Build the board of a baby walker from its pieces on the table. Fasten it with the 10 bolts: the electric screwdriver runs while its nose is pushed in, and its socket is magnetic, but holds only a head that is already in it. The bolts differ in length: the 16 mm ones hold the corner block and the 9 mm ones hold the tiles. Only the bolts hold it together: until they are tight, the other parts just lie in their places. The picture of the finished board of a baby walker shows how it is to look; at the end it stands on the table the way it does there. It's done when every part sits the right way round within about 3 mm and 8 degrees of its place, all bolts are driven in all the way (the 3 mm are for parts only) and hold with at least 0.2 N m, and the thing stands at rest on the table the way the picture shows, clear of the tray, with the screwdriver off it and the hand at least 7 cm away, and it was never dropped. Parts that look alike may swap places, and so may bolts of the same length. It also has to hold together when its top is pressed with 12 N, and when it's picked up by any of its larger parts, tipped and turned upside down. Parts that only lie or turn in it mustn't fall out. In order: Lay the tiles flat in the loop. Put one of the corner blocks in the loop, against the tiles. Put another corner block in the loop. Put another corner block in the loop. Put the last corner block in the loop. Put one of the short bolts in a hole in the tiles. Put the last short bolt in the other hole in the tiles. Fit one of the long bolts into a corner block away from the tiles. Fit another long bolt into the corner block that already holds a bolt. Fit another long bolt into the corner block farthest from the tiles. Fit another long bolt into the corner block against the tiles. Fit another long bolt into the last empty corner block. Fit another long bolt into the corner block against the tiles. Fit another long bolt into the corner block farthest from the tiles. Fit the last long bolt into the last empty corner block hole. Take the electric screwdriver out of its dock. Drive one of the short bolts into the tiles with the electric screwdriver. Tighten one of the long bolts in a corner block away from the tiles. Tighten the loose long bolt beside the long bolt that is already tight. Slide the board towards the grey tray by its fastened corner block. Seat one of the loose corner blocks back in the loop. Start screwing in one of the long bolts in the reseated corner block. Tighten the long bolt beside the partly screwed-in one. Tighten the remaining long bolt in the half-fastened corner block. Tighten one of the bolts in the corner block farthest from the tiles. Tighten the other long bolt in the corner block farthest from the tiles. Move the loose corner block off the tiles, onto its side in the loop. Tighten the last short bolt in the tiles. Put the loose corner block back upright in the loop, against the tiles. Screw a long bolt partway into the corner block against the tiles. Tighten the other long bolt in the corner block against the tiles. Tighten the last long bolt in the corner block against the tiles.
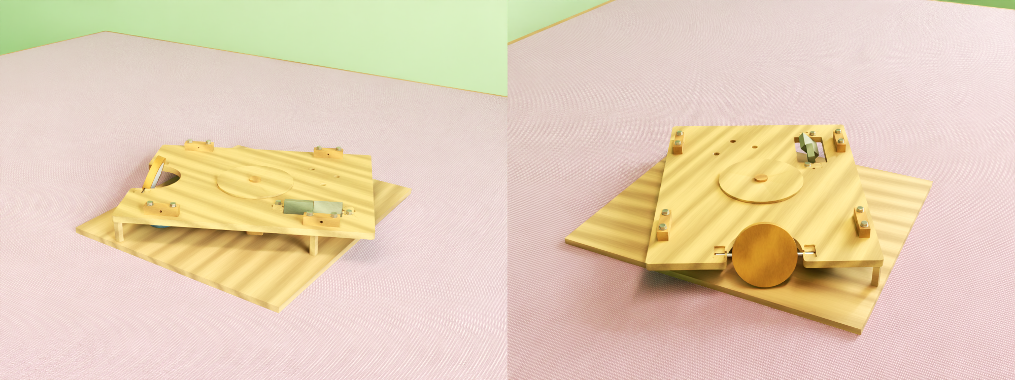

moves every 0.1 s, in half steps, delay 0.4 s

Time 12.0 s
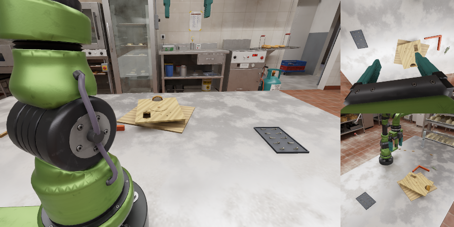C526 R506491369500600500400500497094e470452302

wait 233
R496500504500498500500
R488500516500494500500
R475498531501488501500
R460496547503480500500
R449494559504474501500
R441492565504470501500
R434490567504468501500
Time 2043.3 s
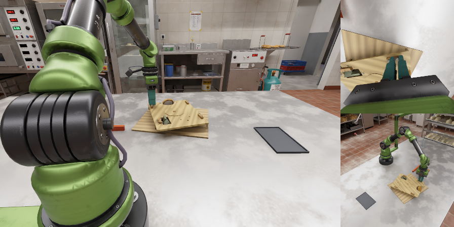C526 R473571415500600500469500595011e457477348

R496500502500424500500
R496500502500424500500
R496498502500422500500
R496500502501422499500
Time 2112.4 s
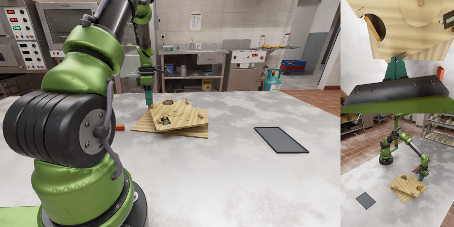C526 R471571415500600500493500400005e476477346

R503500503501578501500
R503502503500576500500
R503502503500576500500
R503500503500578500500
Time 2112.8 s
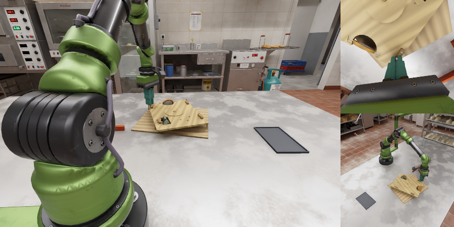C526 R471571416500600500441500420005e472477347

R504500501500578500500
R504500501500578500500
R504500501501578499500
R503500500501576499500
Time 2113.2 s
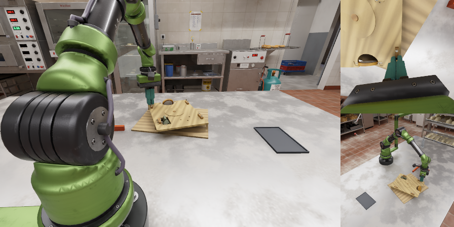C526 R472571416500600500407500464005e469477348

R503500500500576500500
R504500498501578501500
R504500498500578500500
R503498497500578500500
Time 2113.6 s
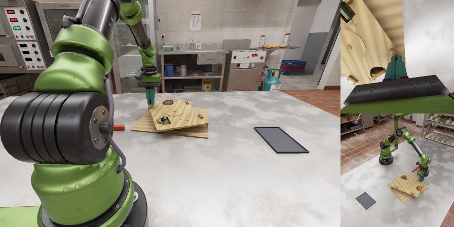C526 R472571416500600500402500521005e465477348

R503498497500578500500
R503498497500578500500
R503498497500576500500
R501500496500576500500
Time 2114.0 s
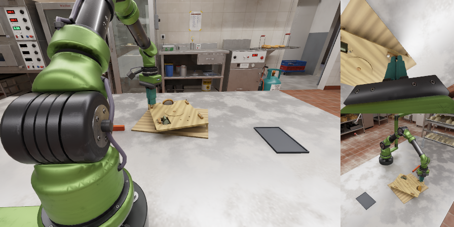C526 R473571416500600500429500571005e462477348

R500500497500566500500
R500500497500550500514
R499500499500530500506
R500500500
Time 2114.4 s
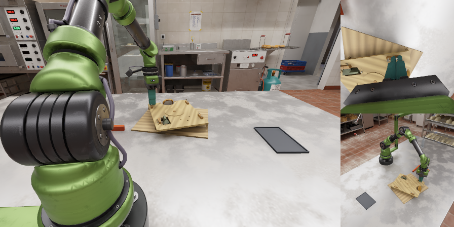C526 R474571415500600500479500598005e458477348

R500500500500502500500
hold
hold
hold
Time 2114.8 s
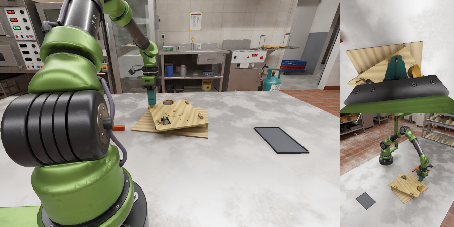C526 R474571415500600500517500599005e455478348

R500500500500488500500
R500500500500472500500
R500500503500452500500
R499500504500436500500
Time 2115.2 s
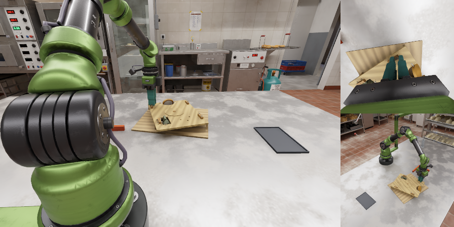C526 R474571415500600500518500598011e455478348

R499500504500426500500
R499500504500422500500
R499500504500422500500
R499500504500422500500
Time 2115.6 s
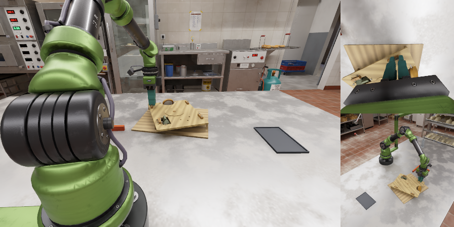C526 R474571415500600500498500600011e456478348

R497500503500422500500
R497500500500424500500
R497500500500424500500
R497500500500422500500
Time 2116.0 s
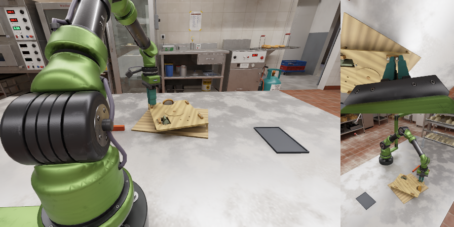C526 R473571416500600500445500584011e460477348

R496498502500422500500
R496500502500422500500
R494500500500422500500
R496500499500424500500
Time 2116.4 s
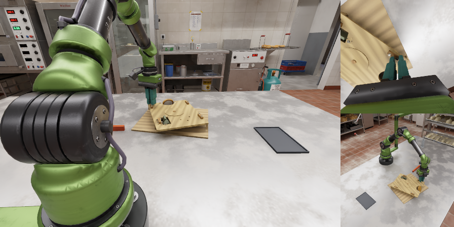C526 R473571416500600500409500541011e464477348

R496500499500424500500
R499500499500422500500
R499500499500422500500
R497500497500422500500
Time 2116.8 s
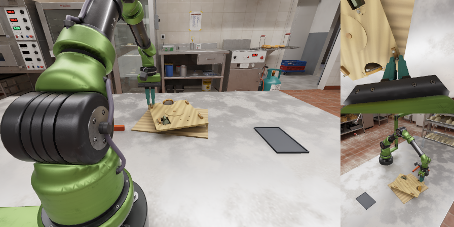C526 R472571416500600500401500484011e468477348

R496500496500422500500
R497500494500424500500
R498500496500424500500
R500502497500422500500
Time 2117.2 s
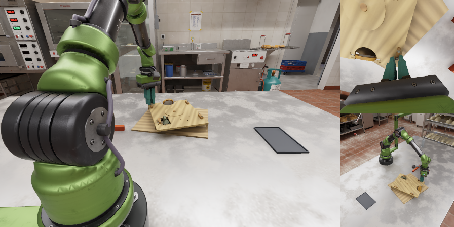C526 R471570416500600500425500433011e471477347

R498502496500422500500
R500502494500422500500
R501500496500422500500
R501500496500424500500
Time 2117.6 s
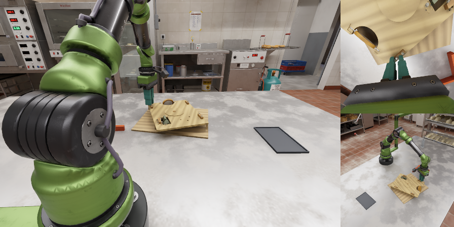C526 R471571415500600500473500404011e475477346

R501498499501434499500
R500500500501450499500
R500500500500470500500
hold
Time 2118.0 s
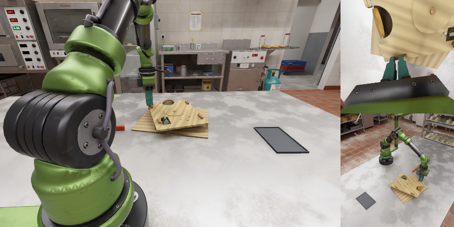C526 R471571414500600500530500405011e478477346

hold
hold
hold
hold
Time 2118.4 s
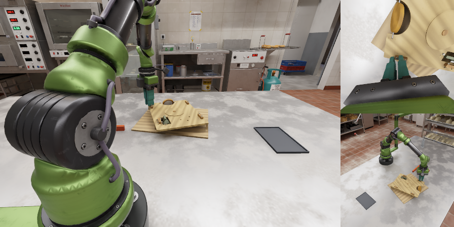C526 R471571414500600501563500423011e481477345

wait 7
R500500500500500500497
hold
hold
hold
R500500500500500500497
hold
R499500501500502500500
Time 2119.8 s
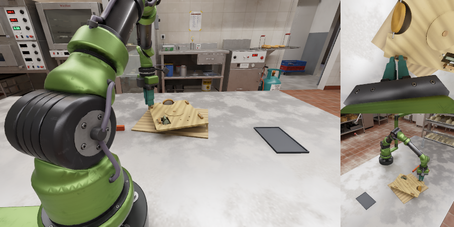C526 R471571414500600501564500423011e481477345

R499500501500516500500
R499500501500532500500
R499500501500552500508
R497502503500568500500
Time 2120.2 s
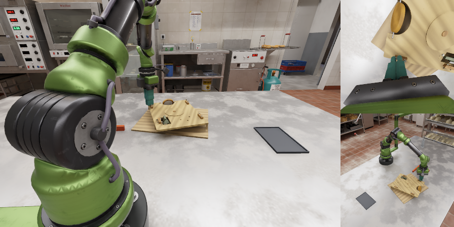C526 R471571414500600500564500423005e481477345

R499500504500578500500
R500500503500578500500
R500500503500578500500
R502500504500578500500
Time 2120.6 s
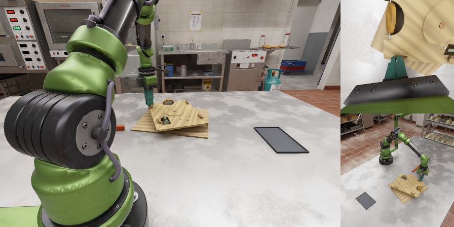C526 R471571414500600500545500411005e479477346

R502500504500578500500e492502503
R503500503500578500500
R503500503500578500500
R504500501500578500500
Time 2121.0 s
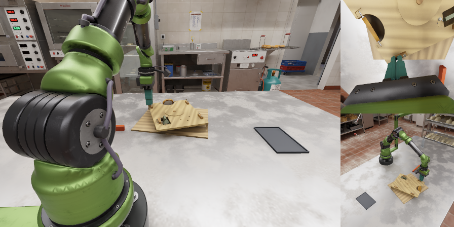C526 R470571415501600500490500401005e475477346

R506500500500576500500
R506500500500576500500
R506500500500578500500
R506500500500578500500
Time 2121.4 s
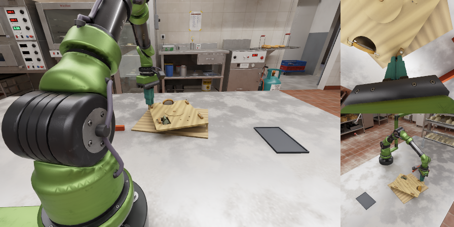C526 R471571416500600500437500422005e473477347

R504500498499578499500
R504498498497578500500
R504498498499578501500
R503498500500578500500
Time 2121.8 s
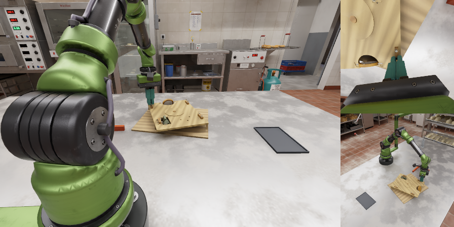C526 R472571416500600501405500469005e470477347

R503498500501578499500
R501500499501576499500
R503500497500576500500
R501500499501578501500
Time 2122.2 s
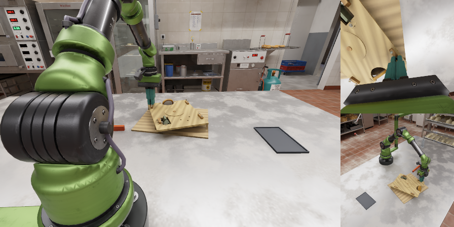C526 R473571416500600500403500525005e466477348

R501500499501578501500
R501500499500576500500
R500500497500578500500
R500500497500576500500
